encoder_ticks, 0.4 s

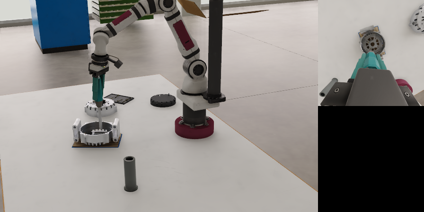R joints 4 18 102 -24 63 30, 404 -49 970, 10 -10 -99, -73 -69 -1, 31. Camera 748 1583 1561, -32 -87 -36, -93 36 -2
2090,2256,3208,1775,2763,2387,31

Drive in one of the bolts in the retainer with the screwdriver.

2104,2321,3135,1774,2767,2382,0
